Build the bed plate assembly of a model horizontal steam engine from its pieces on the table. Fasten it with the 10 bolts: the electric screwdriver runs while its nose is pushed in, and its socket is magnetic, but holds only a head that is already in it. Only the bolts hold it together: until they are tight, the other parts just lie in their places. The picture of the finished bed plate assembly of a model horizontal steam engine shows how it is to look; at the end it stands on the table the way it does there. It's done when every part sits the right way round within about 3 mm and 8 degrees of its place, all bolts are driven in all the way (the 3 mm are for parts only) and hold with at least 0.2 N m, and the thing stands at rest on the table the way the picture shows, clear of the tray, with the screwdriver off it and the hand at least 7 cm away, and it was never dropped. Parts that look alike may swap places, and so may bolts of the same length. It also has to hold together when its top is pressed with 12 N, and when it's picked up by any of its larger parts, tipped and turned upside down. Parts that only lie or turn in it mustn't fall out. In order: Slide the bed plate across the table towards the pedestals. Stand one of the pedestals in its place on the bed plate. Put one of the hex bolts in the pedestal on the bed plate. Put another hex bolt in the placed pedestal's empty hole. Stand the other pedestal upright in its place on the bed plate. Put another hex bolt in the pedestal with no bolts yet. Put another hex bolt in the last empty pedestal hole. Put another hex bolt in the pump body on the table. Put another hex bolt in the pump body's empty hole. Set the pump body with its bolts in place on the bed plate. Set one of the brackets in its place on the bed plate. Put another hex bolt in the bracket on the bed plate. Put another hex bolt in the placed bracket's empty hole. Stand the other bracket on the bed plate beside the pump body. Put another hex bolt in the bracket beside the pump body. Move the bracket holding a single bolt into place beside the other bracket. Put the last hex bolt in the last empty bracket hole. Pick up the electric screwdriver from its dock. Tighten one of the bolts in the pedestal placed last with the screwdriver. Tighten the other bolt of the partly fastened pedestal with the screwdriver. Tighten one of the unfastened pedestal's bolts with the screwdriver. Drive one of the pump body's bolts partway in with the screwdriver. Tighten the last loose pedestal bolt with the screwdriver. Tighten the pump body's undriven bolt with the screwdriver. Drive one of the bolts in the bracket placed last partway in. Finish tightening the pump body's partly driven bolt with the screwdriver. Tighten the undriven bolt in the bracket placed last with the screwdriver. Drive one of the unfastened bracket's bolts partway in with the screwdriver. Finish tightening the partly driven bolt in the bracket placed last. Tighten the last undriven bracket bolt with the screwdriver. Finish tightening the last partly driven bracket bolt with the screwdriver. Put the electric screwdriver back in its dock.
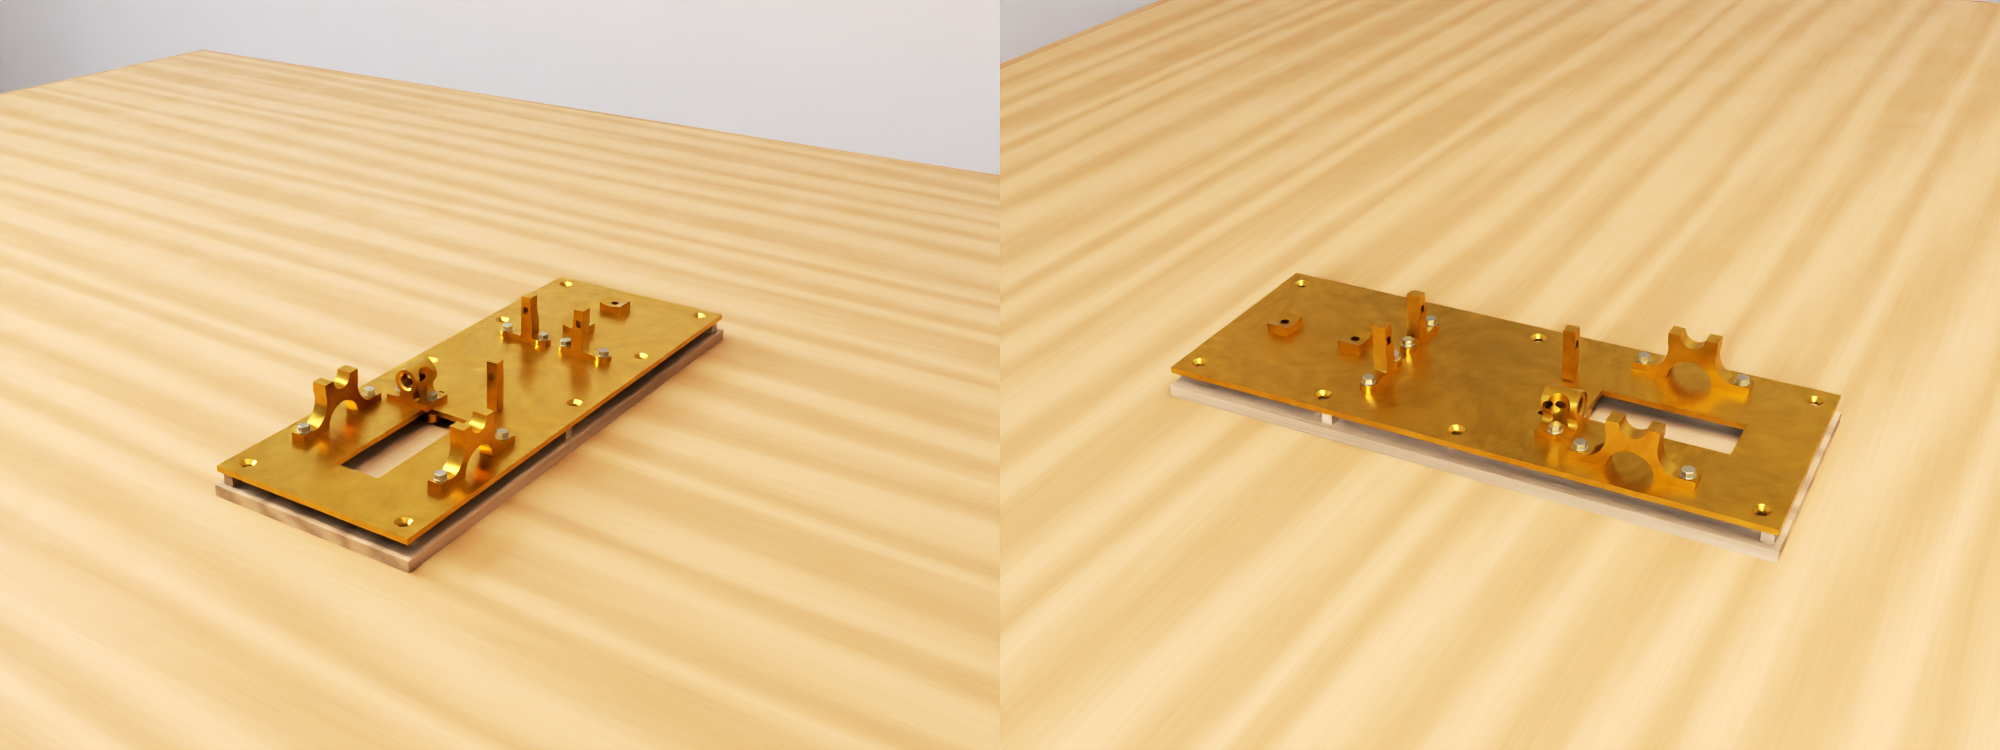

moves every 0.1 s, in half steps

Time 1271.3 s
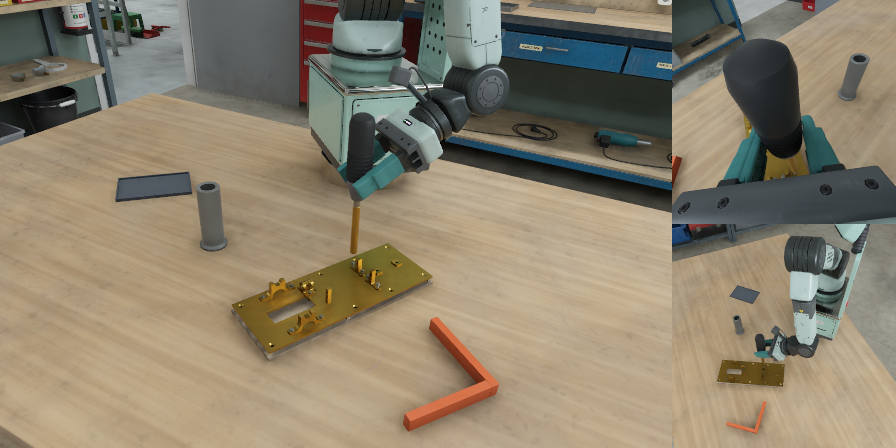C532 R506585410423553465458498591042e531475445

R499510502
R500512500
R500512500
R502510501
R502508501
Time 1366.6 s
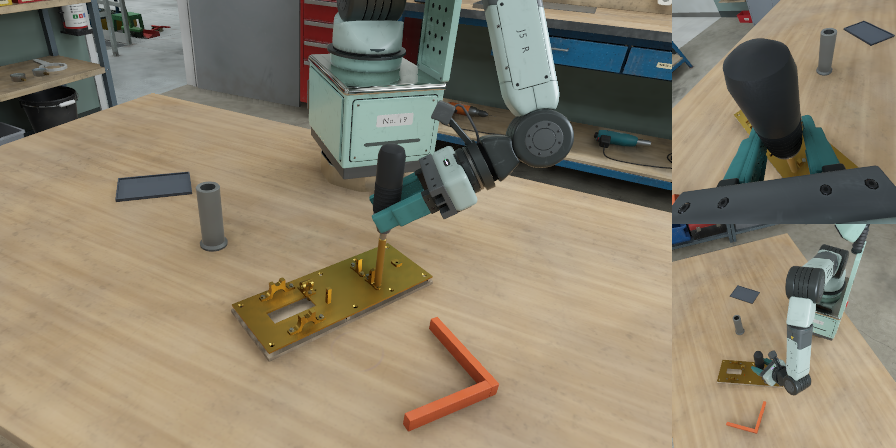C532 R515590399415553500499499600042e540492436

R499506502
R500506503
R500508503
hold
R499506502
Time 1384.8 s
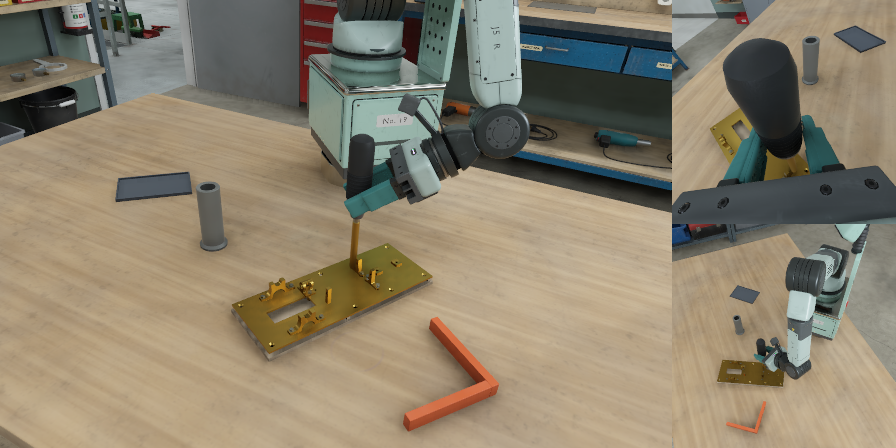C532 R506592412415552500499498600042e538487439

hold
hold
hold
hold
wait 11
R500500500
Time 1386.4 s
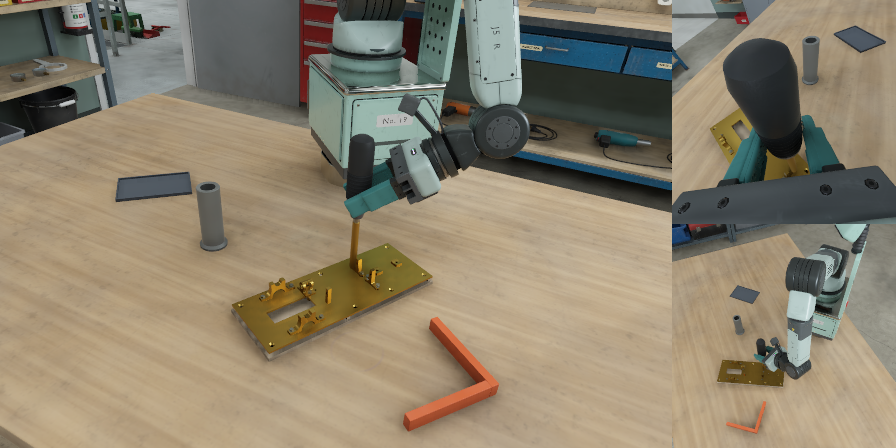C532 R506592412415552500499498600042e538487439

R500492500
R500480500
R501468498
R506454490
R510450482
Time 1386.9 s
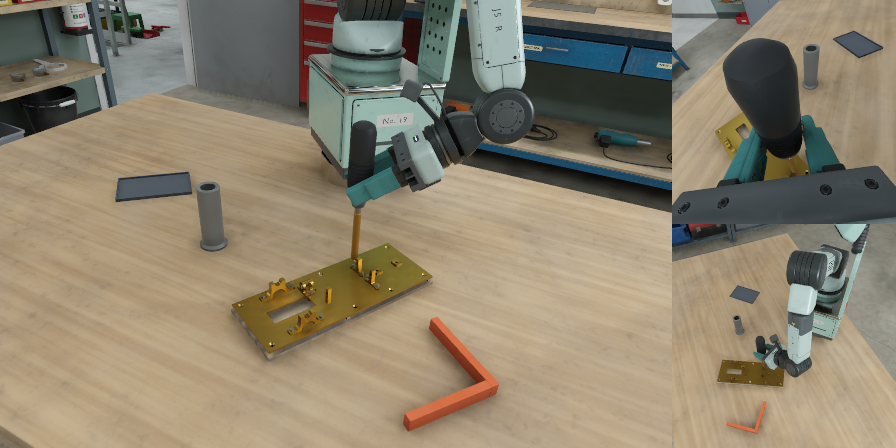C532 R507586411415553500499498600042e537482441

R513454475500500500500
R516462469
R516476469
R513492472
R511506481
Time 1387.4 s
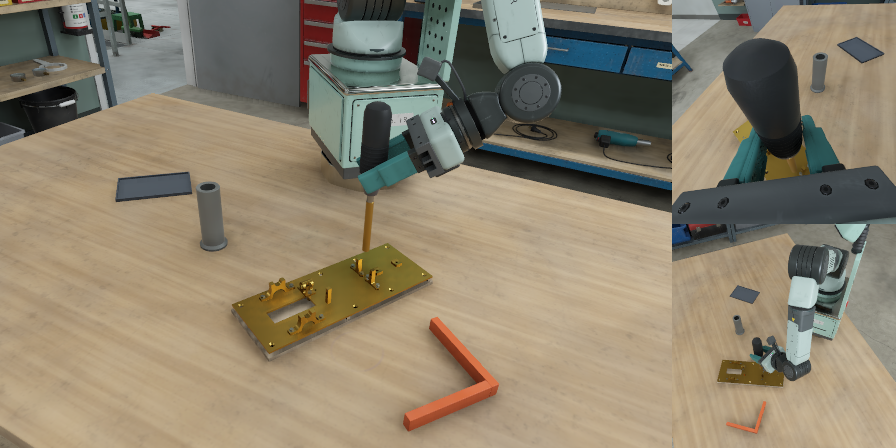C532 R510578404415553501499498600042e536480443

R507516488
R504518495
R501518498
R500514500
R500512500
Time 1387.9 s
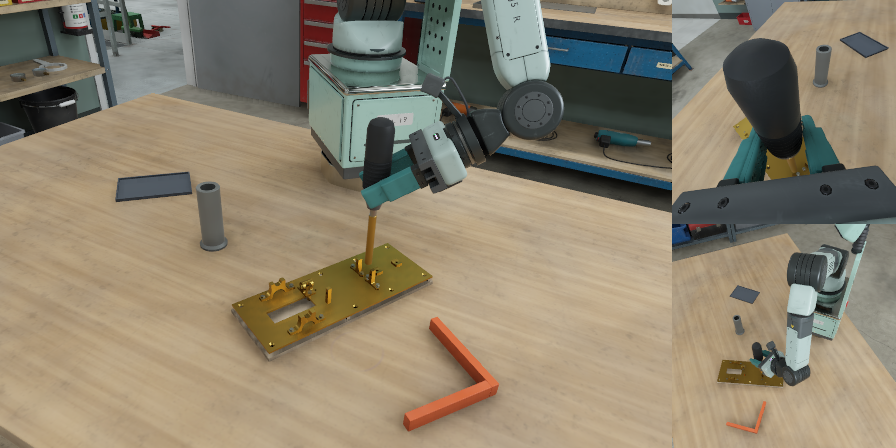C532 R511582402415553500499498600042e538484440

R500508500
R500506500
hold
hold
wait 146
R500498500500502500500
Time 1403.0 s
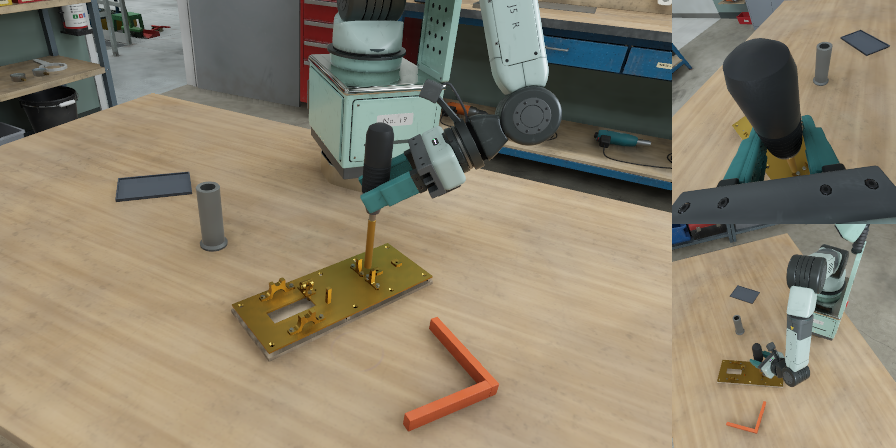C532 R511584402415553500499498600042e538485440

R500498500500506500500
R500500503500512500500
R500500503500518500500
R499498504500522500500
R497498503500524500500
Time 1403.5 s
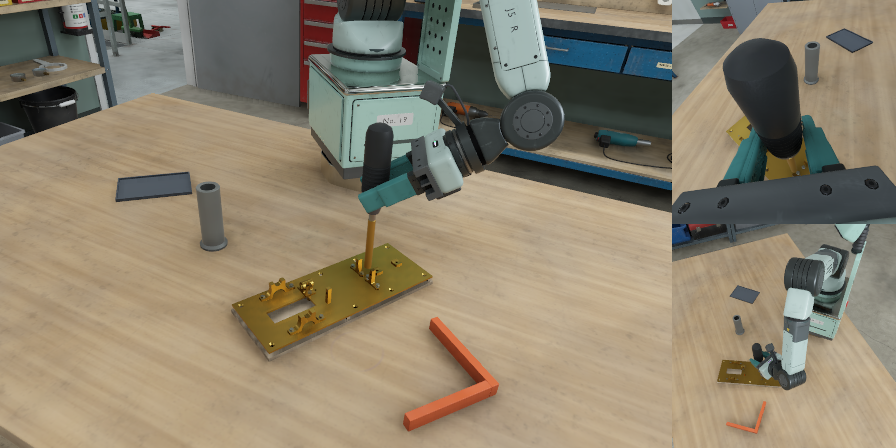C532 R511584402416553509510498600042e537487438

R497500503500522500500
R500500503500516500500
R502498501500510500500
R500498500
hold
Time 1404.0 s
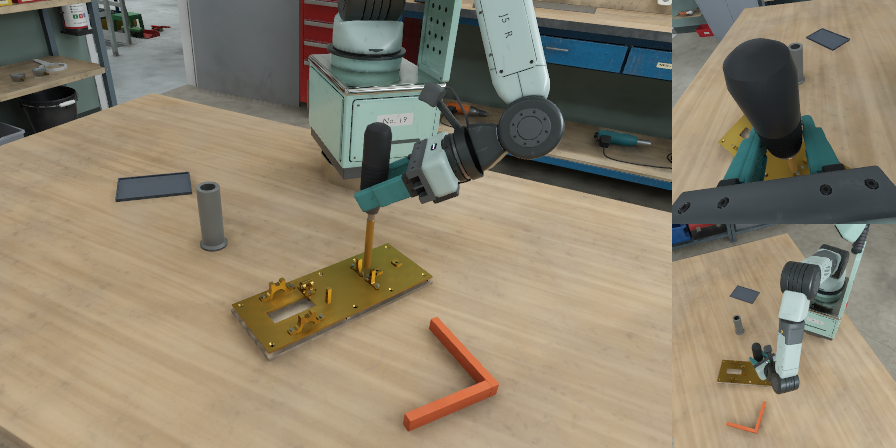C532 R511584403418553522525498597042e535490436

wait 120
R502498501
R502498504
R503498505
R505498507
R505500507
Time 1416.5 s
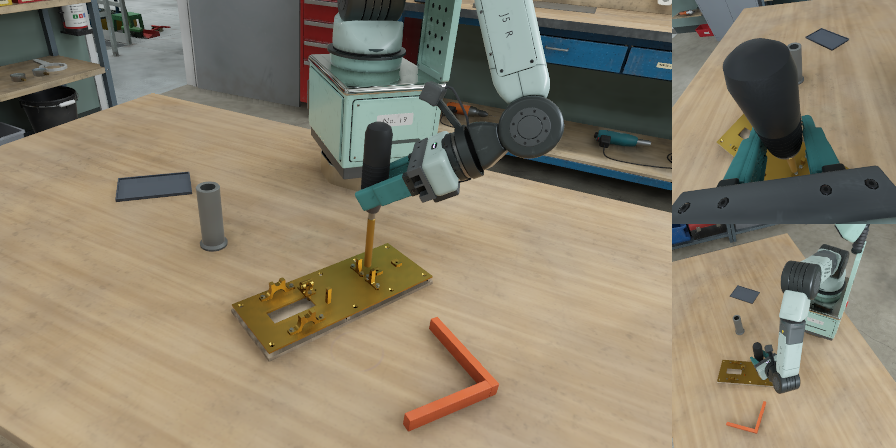C532 R511584404418553522524498597042e536489437

R502506504
R500510500
R500512500
R500510500
R500510500
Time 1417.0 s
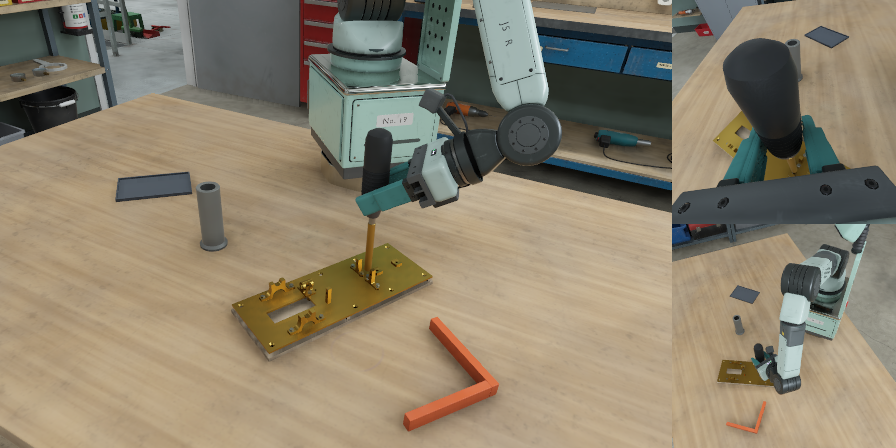C532 R512587405418553522524498597042e536491436

R501508498
R501506498
R501504498
hold
R500502500
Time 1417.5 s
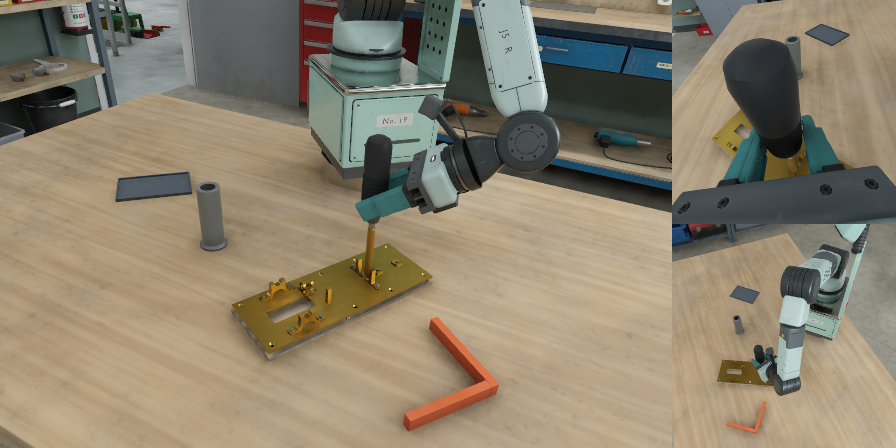C532 R512589405418553522524498597042e536493435

R500502500
R500502500
hold
R502502501
hold
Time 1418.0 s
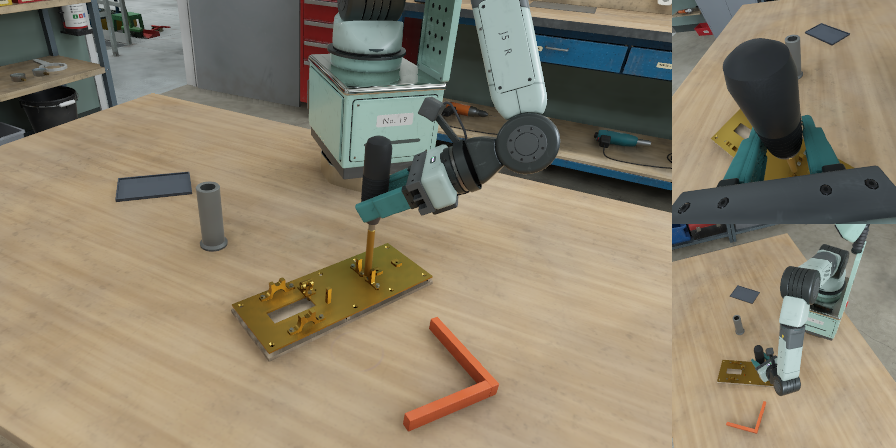C532 R512589405418553522524498597042e536493435

R500502500
hold
hold
hold
hold
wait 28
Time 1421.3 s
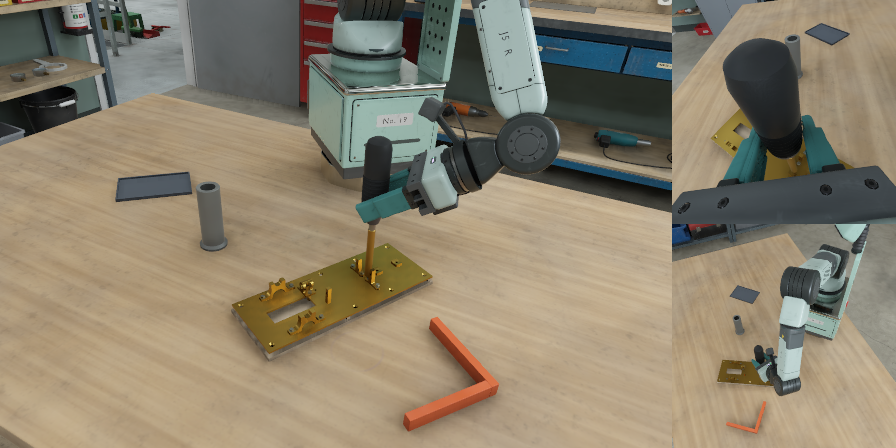C532 R512589405418553522524498597042e536493435

hold
hold
hold
hold
hold
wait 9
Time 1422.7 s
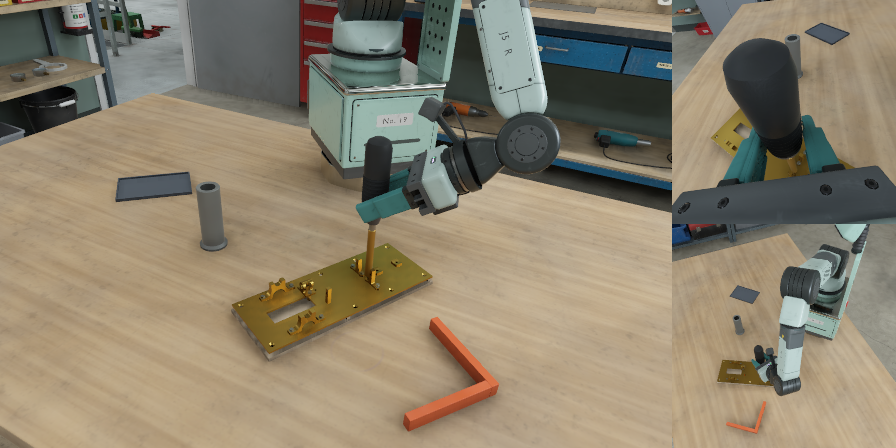C532 R512589405418553522524498597042e536493435

hold
hold
hold
hold
hold
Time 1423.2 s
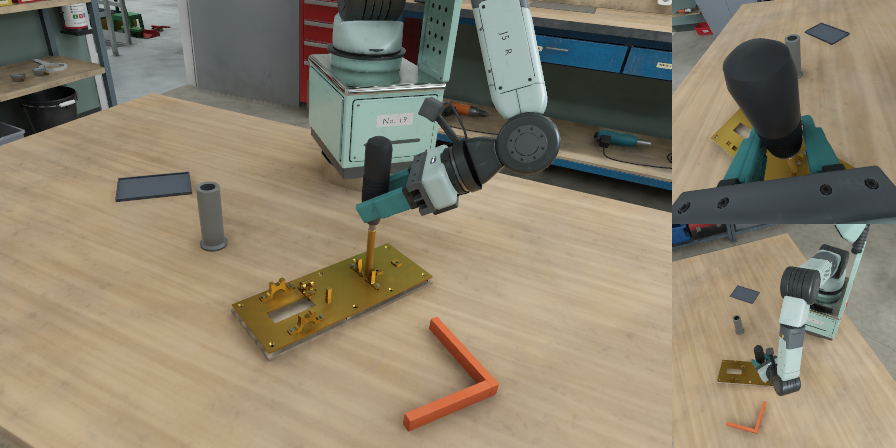C532 R512589405418553522524498597042e536493435

hold
hold
hold
hold
hold
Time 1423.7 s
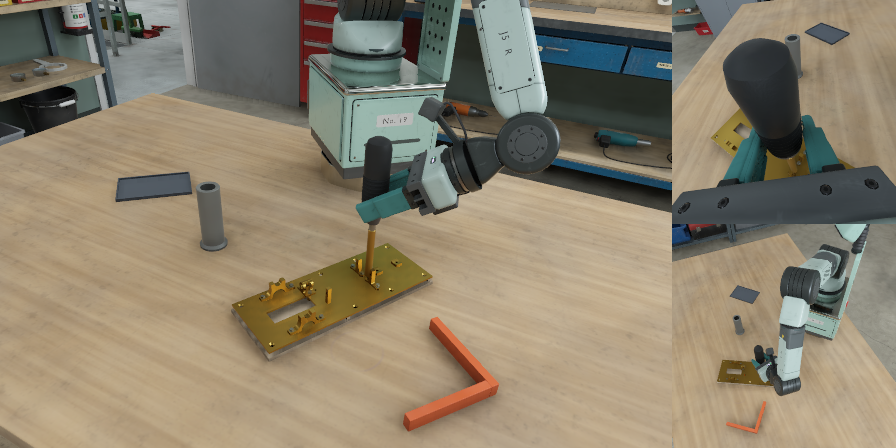C532 R512589405418553522524498597042e536493435

hold
hold
hold
hold
hold
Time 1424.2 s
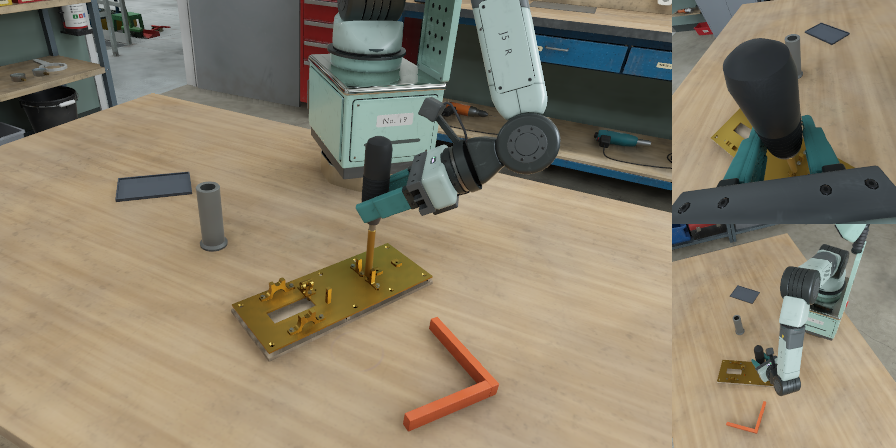C532 R512589405418553522524498597042e536493435

hold
hold
hold
hold
hold
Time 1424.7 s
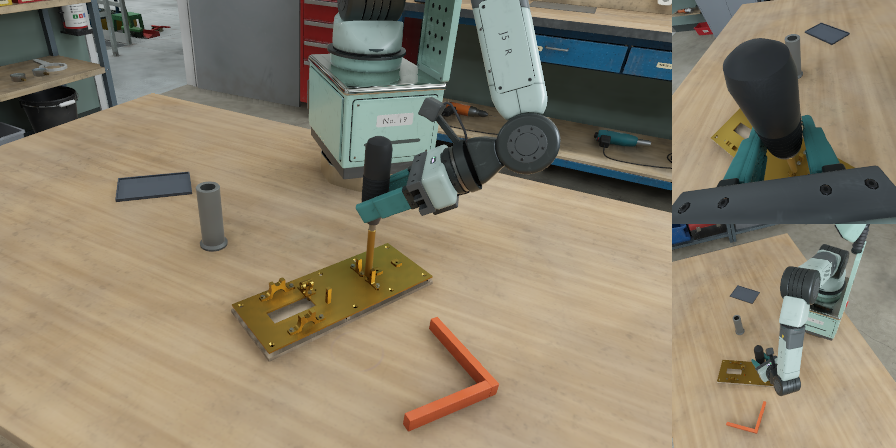C532 R512589405418553522524498597042e536493435

hold
hold
hold
hold
hold
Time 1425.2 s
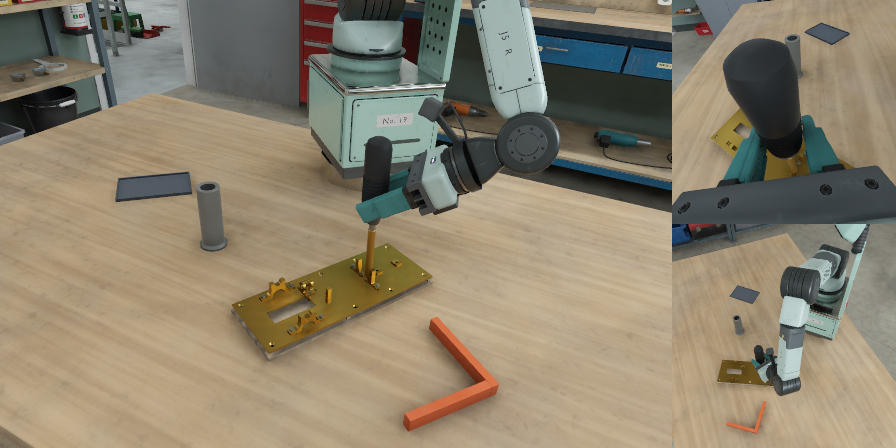C532 R512589405418553522524498597042e536493435

hold
hold
hold
hold
hold
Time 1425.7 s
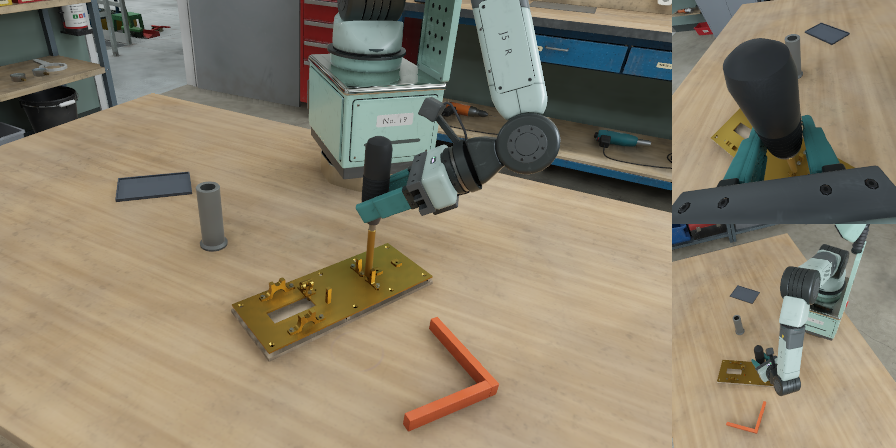C532 R512589405418553522524498597042e536493435

hold
hold
hold
hold
hold
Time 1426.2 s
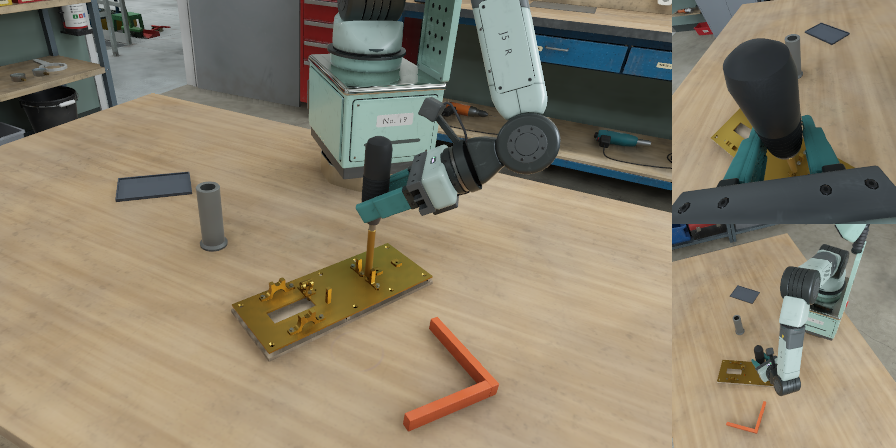C532 R512589405418553522524498597042e536493435

hold
hold
hold
hold
hold
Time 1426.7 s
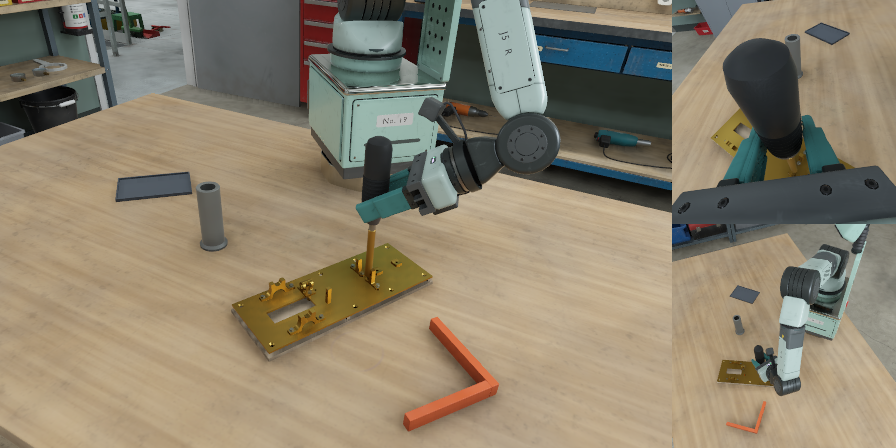C532 R512589405418553522524498597042e536493435

hold
hold
hold
hold
hold
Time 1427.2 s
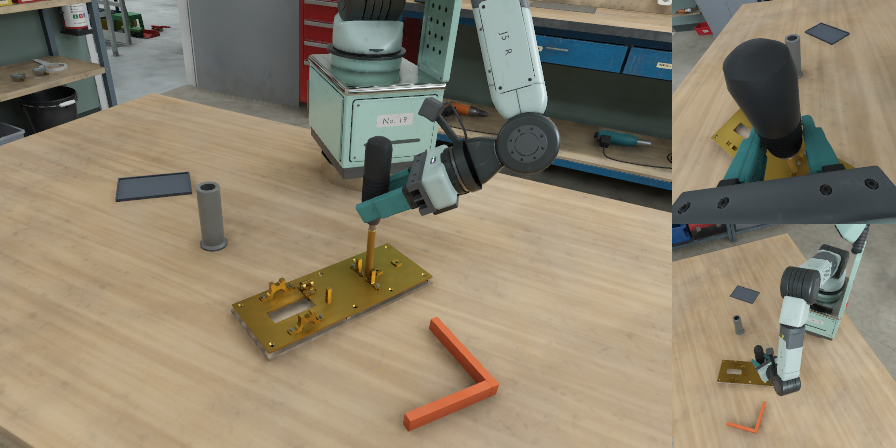C532 R512589405418553522524498597042e536493435

hold
hold
hold
hold
hold
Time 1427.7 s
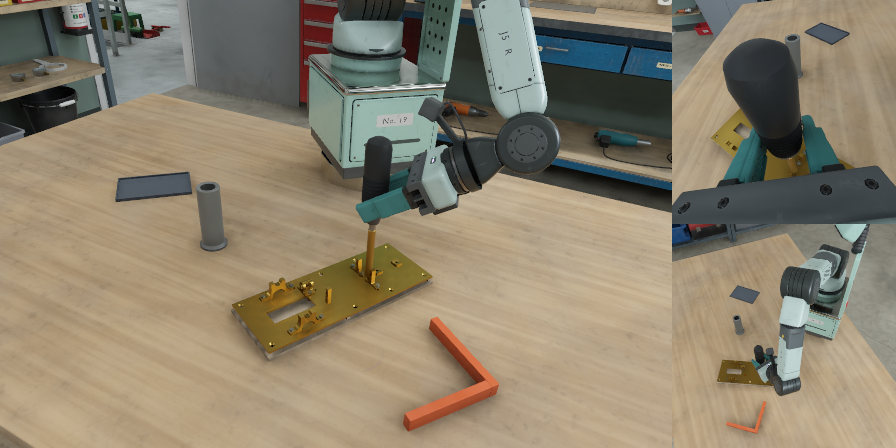C532 R512589405418553522524498597042e536493435

hold
hold
hold
hold
hold
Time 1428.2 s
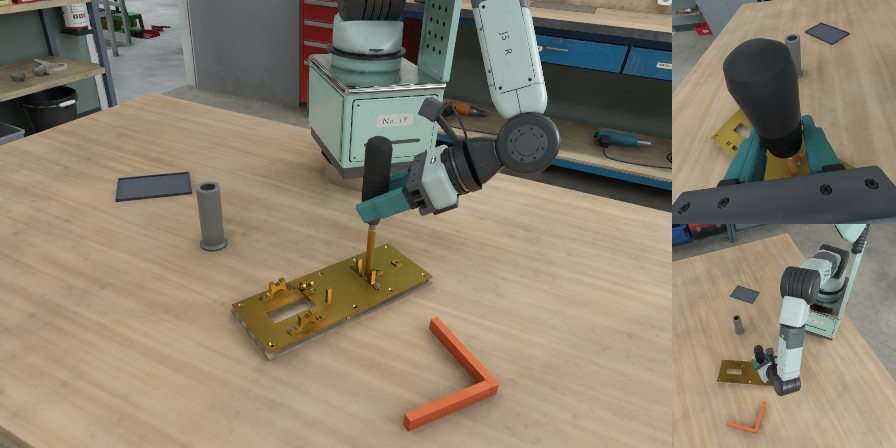C532 R512589405418553522524498597042e536493435

hold
hold
hold
hold
hold
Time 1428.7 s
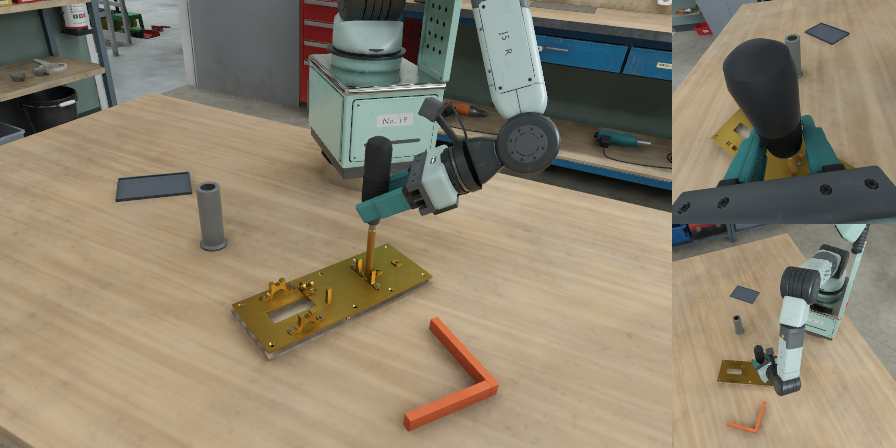C532 R512589405418553522524498597042e536493435

hold
hold
hold
R500500503
hold
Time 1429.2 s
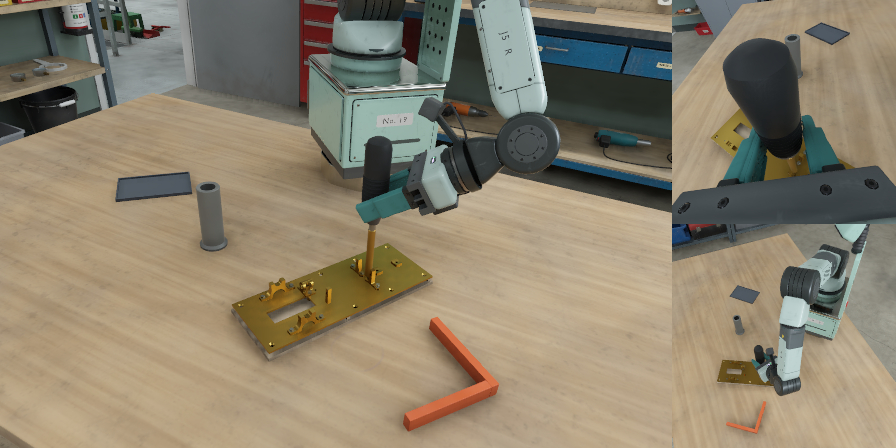C532 R512589405418553522524498597042e536493435

hold
hold
R499500502
R499498502
R499492502
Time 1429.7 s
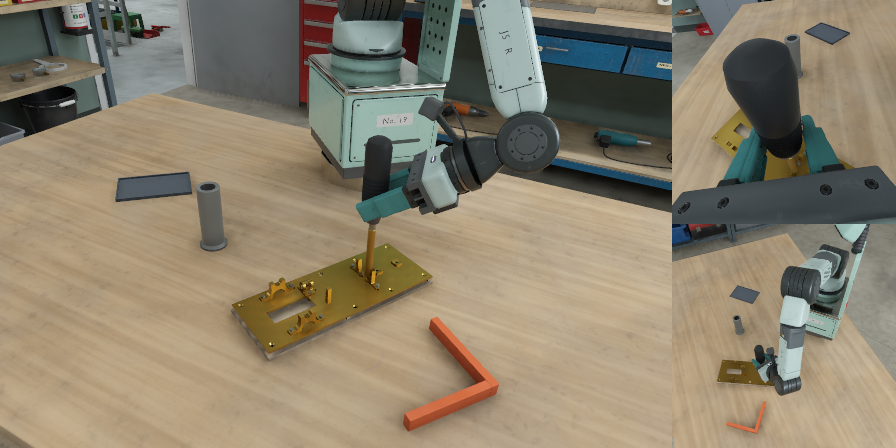C532 R512589405418553521524499597042e536493435

R500486500
R501482498
R500480500
R500480500
R500482497
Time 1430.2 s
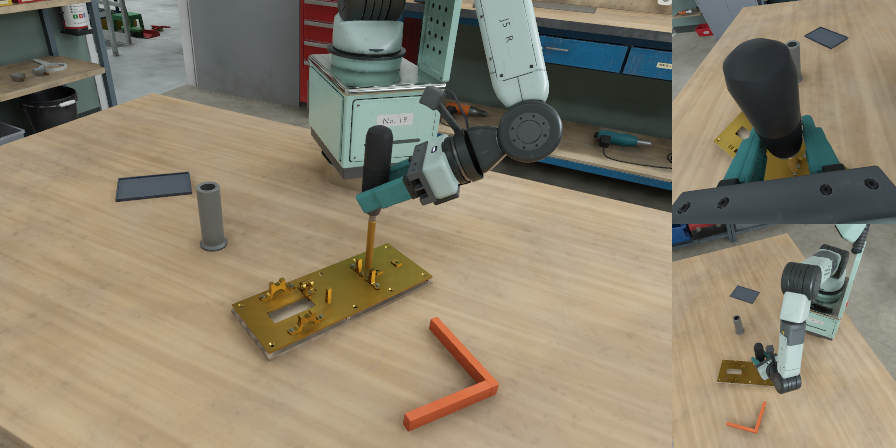C532 R512585405418553522524498597042e536490436

R497488495
R495494493
R497498495
R498498496
R497498497
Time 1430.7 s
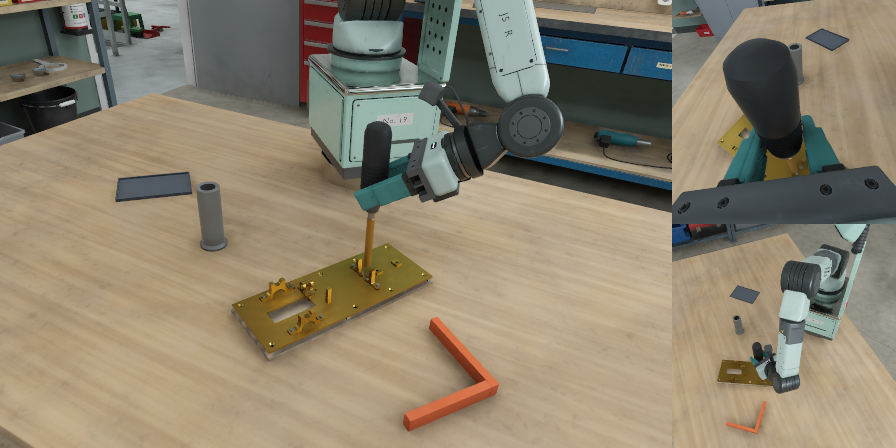C532 R511584404418553522524498597042e535489436

hold
hold
hold
hold
hold
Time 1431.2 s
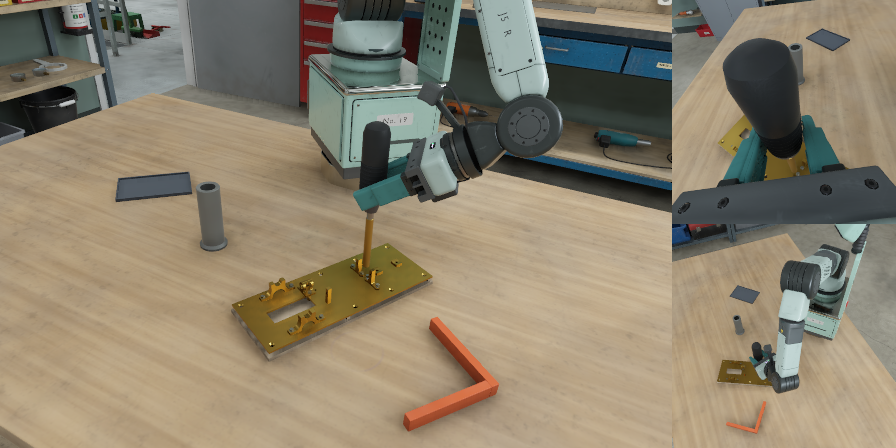C532 R511584404418553522524498597042e535489436

hold
hold
hold
hold
hold
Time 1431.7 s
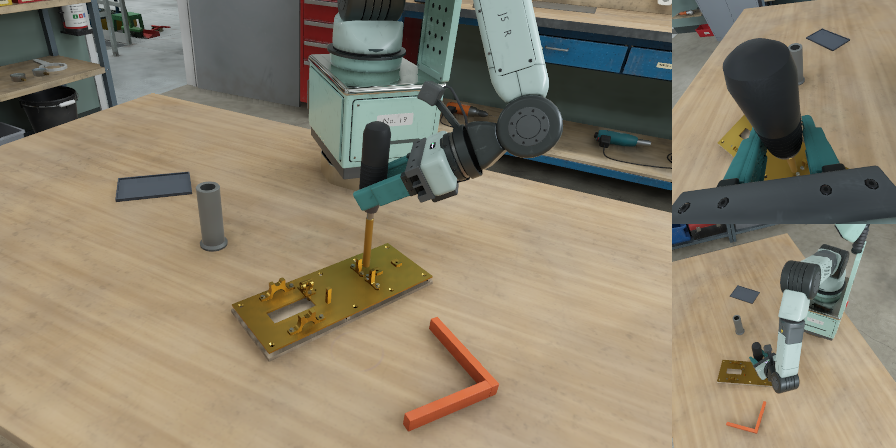C532 R511584404418553522524498597042e535489436

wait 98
R500498500500498500500
R500498497500494500500
R501500496500488500500
R501500496499480502500
R501498496499478502500
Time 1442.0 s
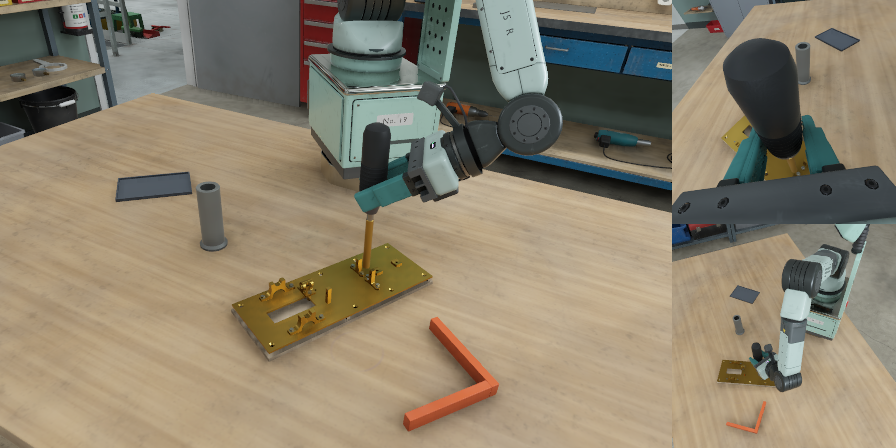C532 R511584403416553514516498599042e536488437

R500496497500482500500
R500498497500488500500
hold
hold
hold
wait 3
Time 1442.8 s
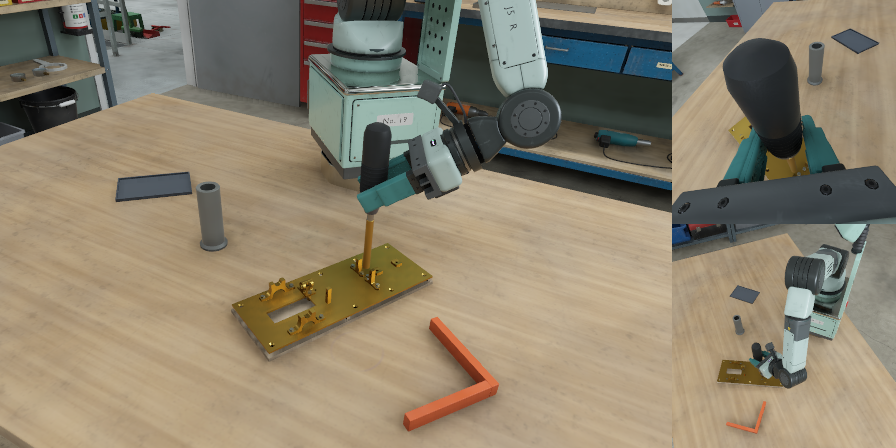C532 R511584402415553506506499600042e537486439

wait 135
R502498504
R503498505
R505498507
R505498509
R505502507
